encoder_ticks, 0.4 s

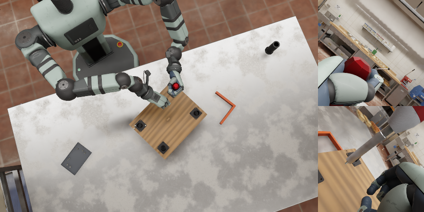R joints 103 -2 85 72 53 23 -47, 592 141 198, 20 11 -97, 86 45 23, 0, tips 15 30 91, 15 49 92, 5 36 62, -8 33 55. L joints 136 24 -6 104 -68 29 27, 602 155 367, 33 -94 10, -94 -34 -7, 0, tips 30 -55 85, 16 -29 61, 5 -28 60, -7 -25 56. Torso joints 670. Base. Camera 752 14 1418, -13 8 -99, 55 84 0
3217,2025,3010,2865,2649,2307,1512,0,15,30,91,15,49,92,5,36,62,-8,33,55,3597,2324,1983,3234,1269,2373,2360,0,30,-55,85,16,-29,61,5,-28,60,-7,-25,56,670,0,0,2048

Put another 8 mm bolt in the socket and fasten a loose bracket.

3186,2020,2981,2864,2610,2328,1504,0,15,31,91,15,48,92,5,36,63,-8,34,55,3506,2366,2028,3211,1246,2362,2278,0,28,-61,82,18,-37,45,4,-38,50,-8,-35,44,669,0,0,2048
